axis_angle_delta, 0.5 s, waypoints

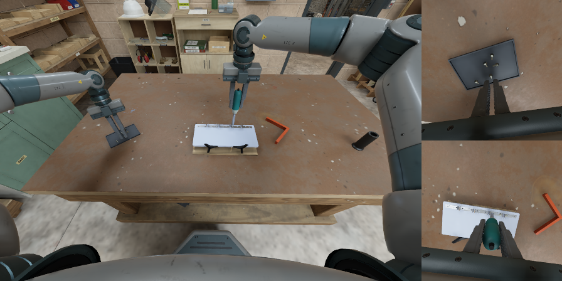R 650 -98 179, 0 0 -100, 1 -100 0, 32. L 594 442 30, -27 -16 -95, 52 -86 0, 9. Base. Camera 133 3 557, 64 1 -77, 2 -100 0

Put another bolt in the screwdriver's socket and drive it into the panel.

right position: 0.0 0.0 -0.7; gripper: 0.0
left position: 0.0 -0.2 -0.9; rotation: -0.12 0.10 -0.99 0.5; gripper: 1.0
base: 0.0 0.0 0.0
